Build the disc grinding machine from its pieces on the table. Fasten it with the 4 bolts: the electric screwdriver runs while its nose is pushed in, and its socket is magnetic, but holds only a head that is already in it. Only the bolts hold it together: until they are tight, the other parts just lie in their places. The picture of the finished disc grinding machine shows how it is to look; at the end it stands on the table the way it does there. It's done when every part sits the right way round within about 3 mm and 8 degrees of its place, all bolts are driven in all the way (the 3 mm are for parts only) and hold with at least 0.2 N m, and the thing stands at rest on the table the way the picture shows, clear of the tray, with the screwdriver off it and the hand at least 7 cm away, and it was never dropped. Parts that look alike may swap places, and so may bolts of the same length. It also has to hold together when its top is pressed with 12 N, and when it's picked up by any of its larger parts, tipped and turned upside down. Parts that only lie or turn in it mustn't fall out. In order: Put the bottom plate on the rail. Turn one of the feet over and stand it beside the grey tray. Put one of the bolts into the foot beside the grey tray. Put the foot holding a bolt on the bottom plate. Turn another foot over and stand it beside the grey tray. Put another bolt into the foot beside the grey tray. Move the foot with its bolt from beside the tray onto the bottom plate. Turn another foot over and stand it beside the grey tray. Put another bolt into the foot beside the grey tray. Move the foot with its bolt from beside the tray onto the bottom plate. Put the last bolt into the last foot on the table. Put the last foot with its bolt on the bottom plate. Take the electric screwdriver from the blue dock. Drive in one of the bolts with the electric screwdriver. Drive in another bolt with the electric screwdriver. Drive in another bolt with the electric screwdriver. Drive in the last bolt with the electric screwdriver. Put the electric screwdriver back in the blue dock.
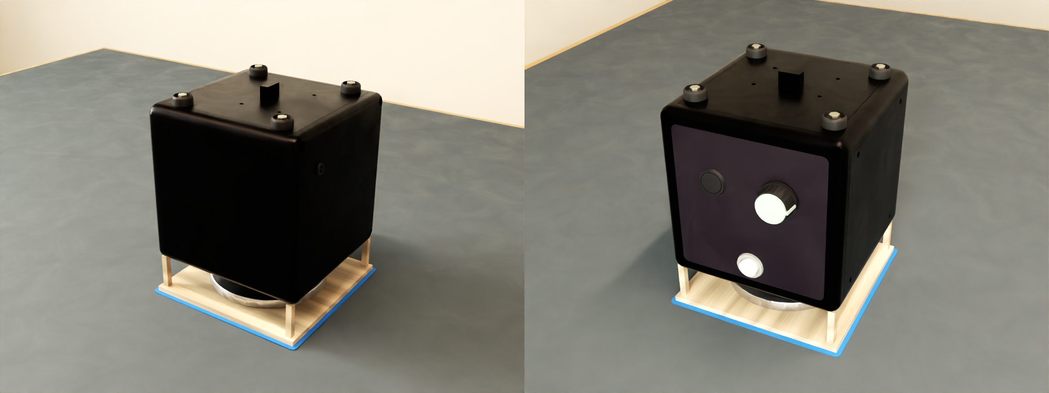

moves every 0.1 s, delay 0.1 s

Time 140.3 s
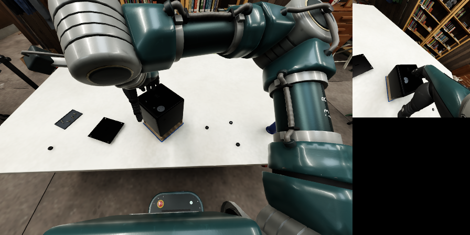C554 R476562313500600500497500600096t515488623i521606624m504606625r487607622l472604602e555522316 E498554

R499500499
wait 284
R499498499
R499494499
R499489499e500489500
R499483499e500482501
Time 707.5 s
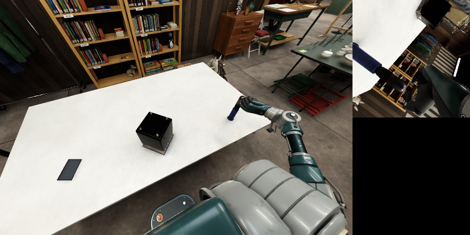C552 R605622381502510599401510501014t517526607i517568608m506544574r490540566l479539559e602606257 E475552

R499528499
R499521499
R498514499
R499508499
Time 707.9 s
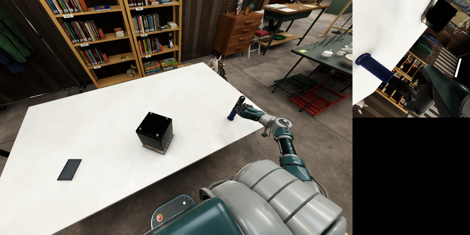C552 R605635381501511599401510500014t517526607i517568608m506544574r490540566l479539559e598610259 E475552

R499503499
hold
hold
hold
hold
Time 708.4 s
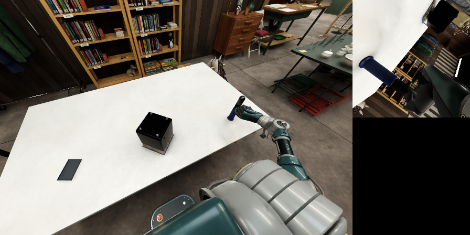C552 R605637381502511599401510500014t517526607i517568608m506544574r490540566l479539559e597611259 E475552

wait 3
Rt500497505i499505507m500500506r500499502
Rt500487514i500517515m499503523r499498515l501498507
Rt501474517i502530516m498526544r498511540l500502530
Rt499468512i503529509m498549544r497550553l495528547
Rt500475504i504517502m499558527r498566539l492560537
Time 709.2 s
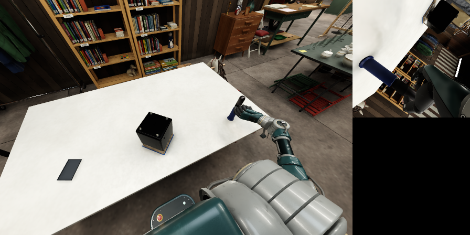C552 R605637381502511599401510500027t517519616i516579620m506544589r490538575l480537563e597611259 E475552

Rt498487499i503509498m500535508r499555515l490560515
Rt498494499i502504499m500520500r500523500l496537497
Rr500509499l500516494
Rm500505500
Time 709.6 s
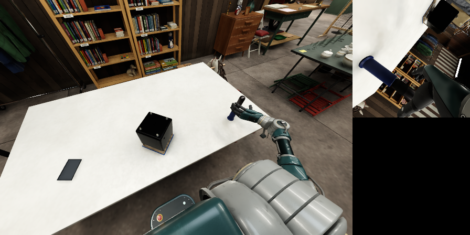C552 R605637381502511599401510500096t516489624i521605624m504601625r487603622l470598606e597611259 E475552

hold
hold
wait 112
R499500502
R499500509
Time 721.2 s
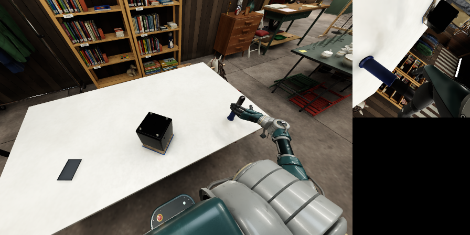C552 R605637381502511599401510500096t515488623i521606624m504606625r487607622l472604602e597611259 E475552

R499499516
R499499521
R498499523
R498499522
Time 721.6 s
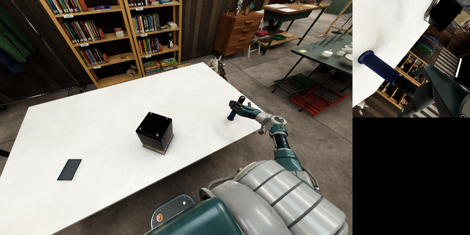C552 R605637388502511599401510500096t515488623i521606624m504606625r487607622l472604602e597610266 E475552

R499499520
R499499518
R499498517
R499498516
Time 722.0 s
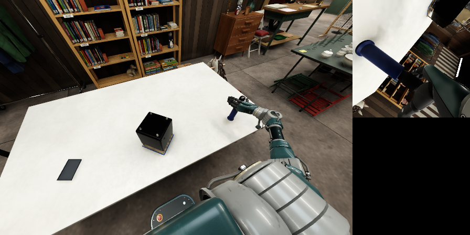C552 R604637396501511599401510500096t515488623i521606624m504606625r487607622l472604602e595609276 E475552

R499499514
R499499510
R499499505
hold
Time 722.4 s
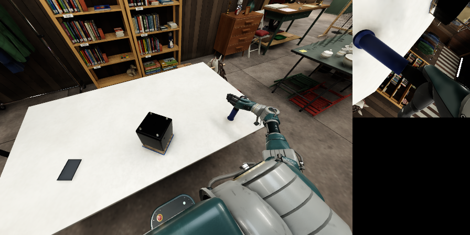C552 R604637403501511599401510500096t515488623i521606624m504606625r487607622l472604602e594607284 E475552

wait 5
Ri500499500
Rt503509503i500480504m500492500r500498500
Rt510527504i500447491m501462493r500475501l501491504
Rt515559494i499435462m501437465r502439481l503460506
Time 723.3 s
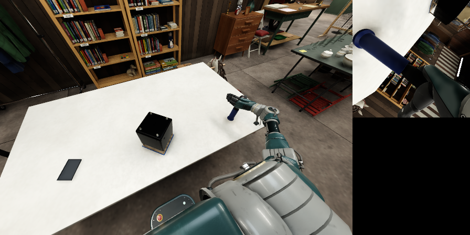C552 R604637403502511599401510500096t515488623i521605624m504606625r487607622l472604602e593607285 E475552

Rt515565480i500458437m501445444r503433450l507435484
Rt510545480i500488452m501472451r501458441l506443453
Rt505520486i500504478m500495471r501488458l501472450
Rt502510490i500503488m500500486r500501482l500497467
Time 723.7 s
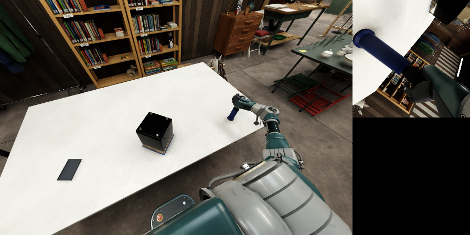C552 R605637403502511599401510501000t533554612i521538577m505540578r489536578l478540589e593606285 E475552

Rt501509490i500503488m500501486r500503485l500504483
R499499496t500509491i500504487m500502485r500504484l500504484
Rt500506495i500505486m500503485r500504483l499506481
Rt499505496i500506485m500503484r500505482l499507480
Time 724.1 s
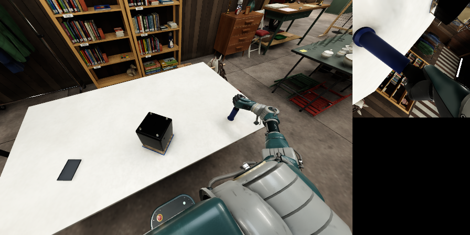C552 R604637403501511599401510500000t535562602i520538576m505538576r490535572l478534571e593606285 E475552

Rt499506497i500507484m500504483r500506481l499508479
Ri500507483m500505482r500507480l499509480
Rt499506497m500505481r500508480l499509478
Rt499507497i501507483m500506481r500509479
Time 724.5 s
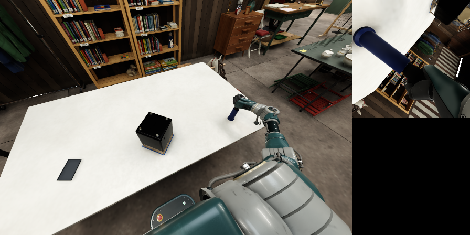C552 R605637403501510599401510500000t534563602i520538575m505538575r490534572l479533570e593606285 E475552

Rm500507482r500509481l499509477
Ri501507483m500507481r500509478l500508478
Rt499508495i500507482r500509480l500508479
Rt499509495r500509478l500508478
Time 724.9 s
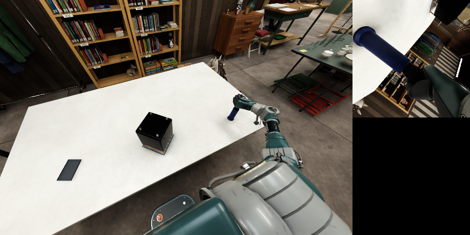C552 R605637403501510599401510500000t535563603i520537574m505538574r491533571l479532569e593606285 E475552

Ri500507482m500507480
R499497495t499510494r500509477l500508477
R498490495i500506482m500507479r499509478
R499479496t498510493i500506481m500507479r499509478l500508476e504497496
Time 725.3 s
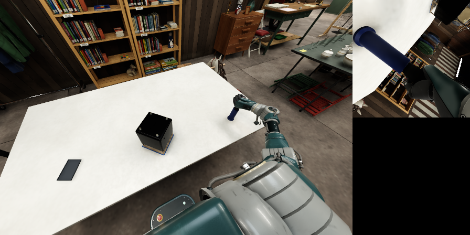C552 R605637403501510599401511500000t535563603i520537574m506537574r491532570l480531569e593606284 E475552

R498466496t498510493r499510477
R498457498m499507478
R499454499t498510494i500507481r499510477
R499452499t497510494m499507478r499510477l499510477
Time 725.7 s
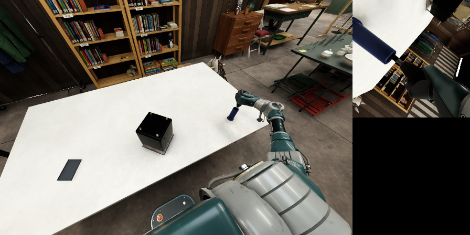C552 R604625403502510599401511501000t535565602i520536573m506536573r491531569l480530567e597605281 E475552

R499452499i500506480l499510477
R494455497499498501500m499508478r499511477
R479463492499494501500
R465472488500491501500
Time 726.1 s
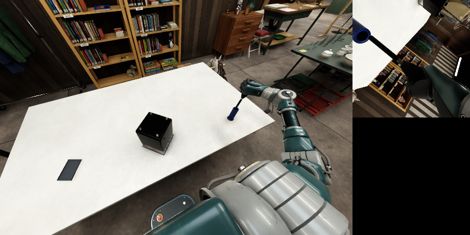C552 R604608403501511599401511500000t535566602i520536573m506535572r491530569l480529567e603597278 E475552

R458478486500490500500
R455481485500489500500
R454482485500489500500
R454483485500489501500t496509493
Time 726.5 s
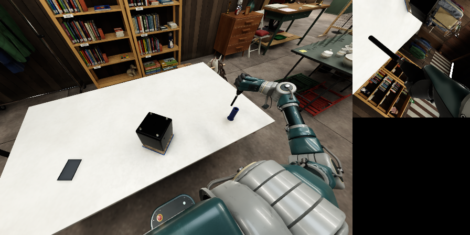C552 R587597398487511599402510486000t535566602i520536573m506535572r491530569l480529567e606595275 E475552

R454484485500488500500
R454484484500488500500i500506480
R454484484500489500500
R454485484499489501500e498499507
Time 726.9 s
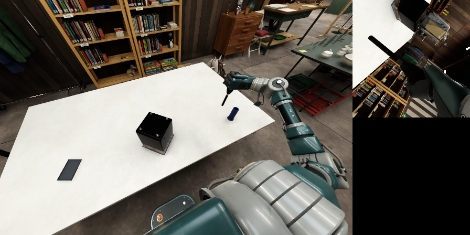C552 R567590392471510595405510470000t535566601i520536573m506535572r491530569l480529567e607594275 E475552

R454485484499488501500t497508495
R454486484500488500500i500506479
R454486483500488500500
R455487482500488500500
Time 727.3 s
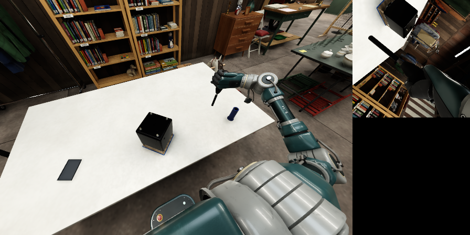C552 R547585386456510589411509455000t535566601i520536572m506535572r491530569l480529567e606593278 E475552

R455488483500489500500t496508495
R454489483500489500500
R453490482499488500500
R453492482499488500500
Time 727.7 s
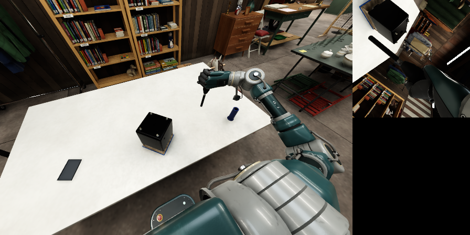C552 R527580379442509581420509441000t535566601i520535572m505535572r491530568l480528567e606590284 E475552

R453495482500489500500
R454497482500489500500t496508495
R454498481500488500500
R455500482500488501500e479512522
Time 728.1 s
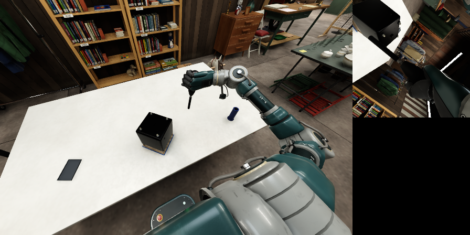C552 R507578372429509570430509429000t535566602i520535572m505535572r491530568l480528566e602588292 E475552

R455502483500489500500l499510478
R458503484499490500500t497508496
R464503486499491500500
R472505488500493500500
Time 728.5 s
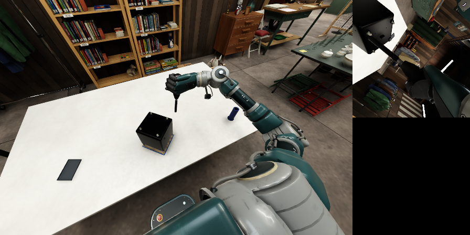C552 R490578366420509559441508420000t534565602i520535572m505535572r491530568l480528566e593593301 E475552

R482505491500495500500
R490504494500496499500r498511478
R495501497t497508494l498510479
R498499498
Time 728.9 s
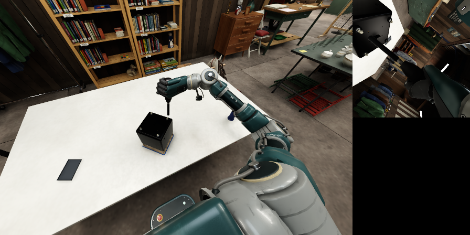C552 R479581361414508551449508414000t535565603i520535572m505534572r491530568l480528566e588596305 E475552

Ri501507479
Rt498508494
hold
Rl499510479
hold
hold
hold
hold
Rt498508496
Rr499512478
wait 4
Rl499511479
hold
Rt498508494
hold
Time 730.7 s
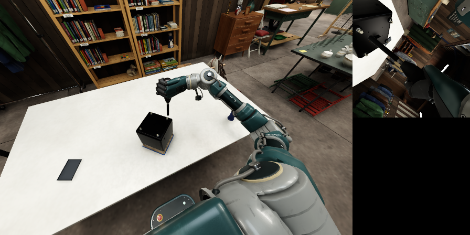C552 R479581361414509551450508414000t537565601i520535572m505534572r491530568l480528566e587596305 E475552

Ri500507480
Rt498508495l498510480
hold
hold
hold
hold
hold
Rl499511480
hold
hold
hold
hold
hold
Rt497508496
hold
Rl498510480
Rt497508495
hold
hold
hold
hold
hold
hold
Rt497508494
hold
hold
hold
hold
hold
hold
Rt498507496l499511481
hold
hold
hold
hold
hold
hold
Rt497507496r498511478
Rl498510480
hold
hold
hold
hold
hold
hold
hold
hold
hold
hold
hold
hold
hold
Rm500509479
hold
Rr499512478
hold
hold
Rm499509479
hold
hold
Rl499510480
hold
Rt498506496
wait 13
Rl498510480
Rt497507496m499509480
hold
hold
hold
hold
hold
hold
hold
hold
hold
hold
Rl499510480
Rt498507496
R499500498
R498501498
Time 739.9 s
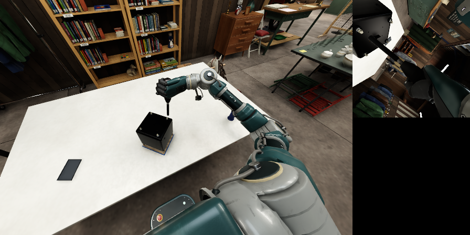C552 R479581361414509551450508414000t536565602i520535572m505534572r491530568l480529567e587596305 E475552

R497503498500500498500
R496504499
R496504499500500498500r498511478
R497504499500500498500
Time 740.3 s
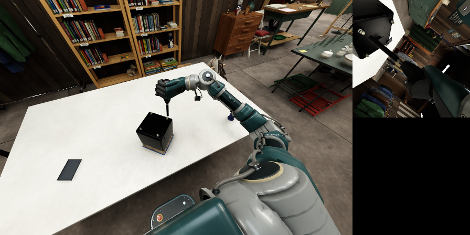C552 R478583361414509551450509414000t536565602i520535572m505534572r491530568l480529567e587596305 E475552

R497504498
R497504498500500498500
R497504498
R497503499500500498500
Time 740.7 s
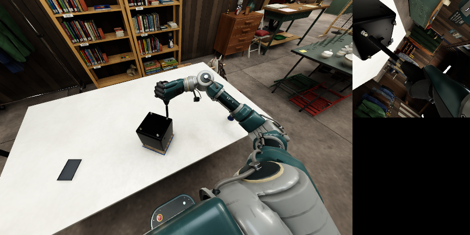C552 R476585361414511551450510414000t536565602i520535572m505534572r491530568l480529567e586597306 E475552

R496503499
R497503499500500498500
R498503498
R499503498
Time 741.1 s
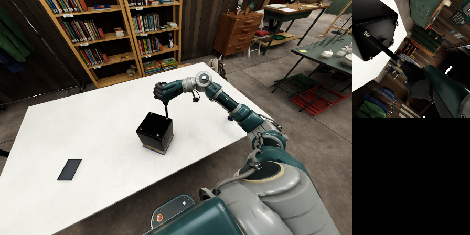C552 R475587361415512551451511414000t536565602i520535572m505534572r491530568l480529567e585597306 E475552

R499503498
R500502498l498510480
R500502498
hold
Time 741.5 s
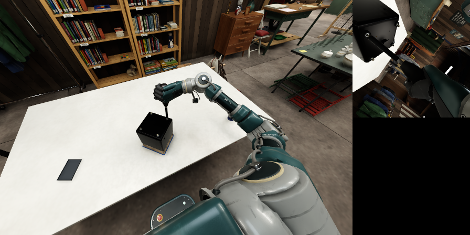C552 R475588361415512551451511414000t536565602i520535572m505534572r491530568l480528567e585597306 E475552

hold
Rt497508495
Rr499512478
hold
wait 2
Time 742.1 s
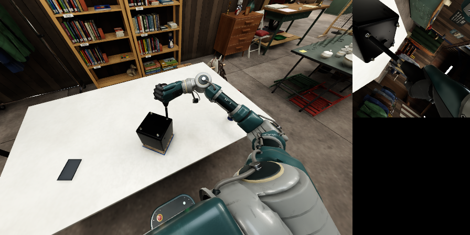C552 R475589361415513551450511414000t536565602i520535572m505534572r491530568l480528567e585597306 E475552

Rl499510480
R499502498
R499503499
R499503499
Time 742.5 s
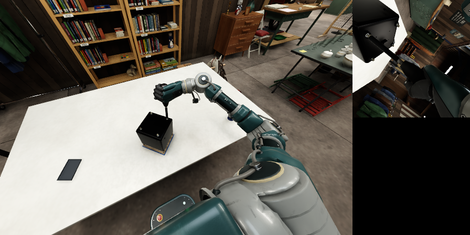C552 R475589361415513551450511414000t536565602i520535572m505534572r491530568l480528567e585597306 E475552

R499503499501500500500
R498503499
hold
R499503499
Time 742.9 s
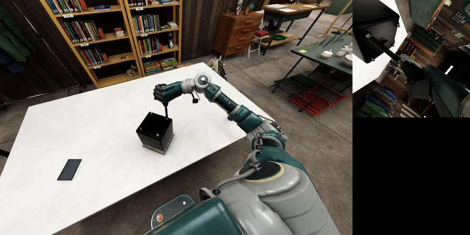C552 R475589362415513551450511414000t536565602i520535572m505534572r491530568l480528567e585598306 E475552

hold
hold
R499502499
R499503499
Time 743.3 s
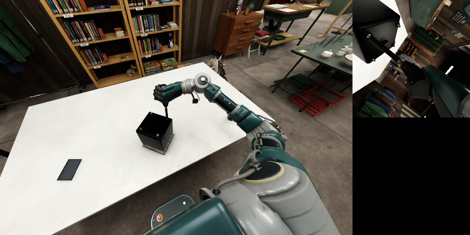C552 R475590362415513551450511414000t536565602i520535572m505534572r491530568l480528567e585598306 E475552

hold
hold
R499503498
hold
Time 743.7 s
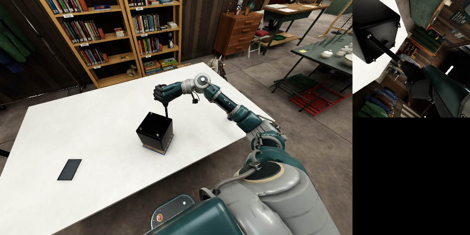C552 R475590362415514551450511414000t536565602i520535572m505534572r491530568l480528567e585598306 E475552

hold
R499503499
hold
R499502496502500501500
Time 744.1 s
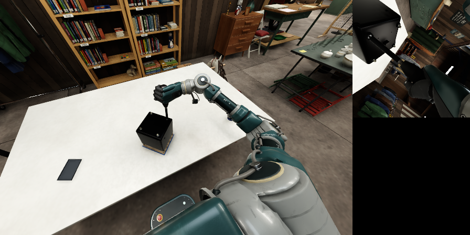C552 R475590362415514551450511414000t536565602i520535572m505534572r491530568l480528567e585598306 E475552

R499502494504500501500
R499502493505500500500
R499503493504500500500
hold
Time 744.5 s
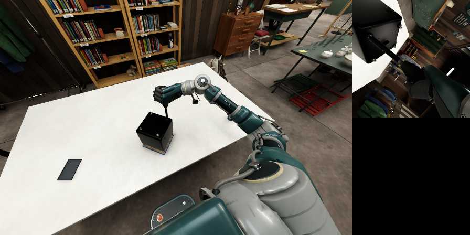C552 R475590360415512551450515414000t536565602i520535572m505534572r491530568l480528567e586598306 E475552

R500503497
R500503498501500501500
hold
hold
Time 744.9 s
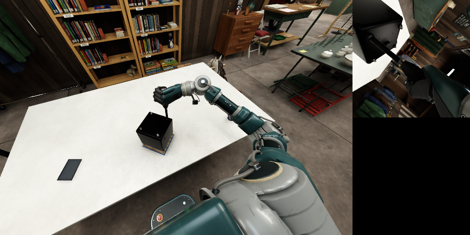C552 R475590360415511552450516415000t536565602i520535572m505534572r491530568l480528567e586598305 E475552

R499503498
R499504498
Rl498510480
hold
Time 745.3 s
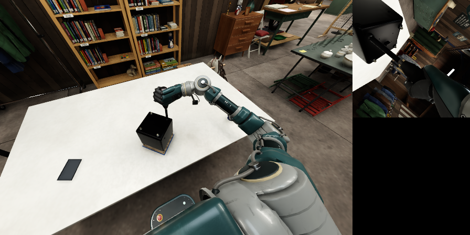C552 R475591360415511552450516415000t536565602i520535572m505534572r491530568l480528567e586598305 E475552

Rt498508494
hold
hold
hold
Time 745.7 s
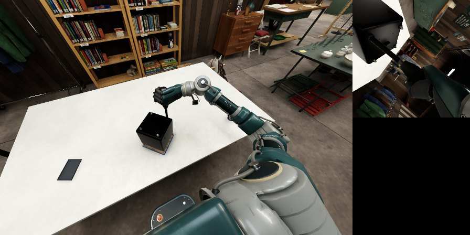C552 R475591360415511552450516415000t536566601i520535572m505534572r491530568l480528566e586598305 E475552

R499504498
Rt498507496l499511480
hold
hold
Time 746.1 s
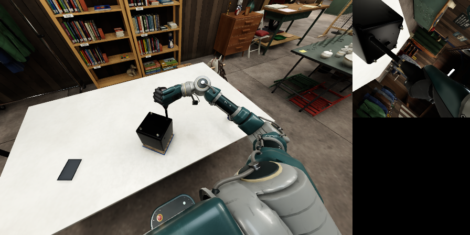C552 R475591360415511552450516415000t536566601i520535572m505534572r491530568l480528567e586598305 E475552

hold
hold
hold
R500503498
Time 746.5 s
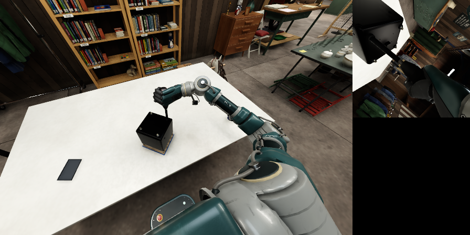C552 R475591360415511552450516415000t537565601i520535572m505534572r491530568l480528567e586598305 E475552

hold
R499504498
Rt497507496
hold
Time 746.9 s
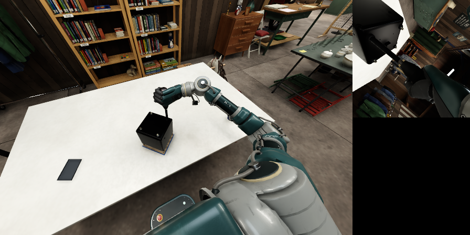C552 R475591360415511552450516415000t537565601i520535572m505534572r491530568l480528567e586598305 E475552

Rl498510480
hold
Ri501507480
hold
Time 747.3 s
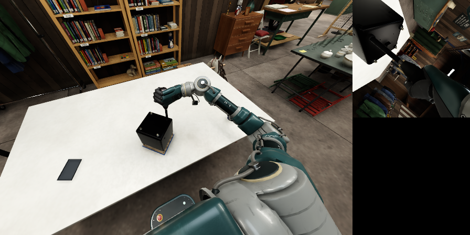C552 R475591360415511551450516415000t536565602i519535572m505534572r491530568l480528566e586598305 E475552

hold
hold
Rr498512479
Re516473506
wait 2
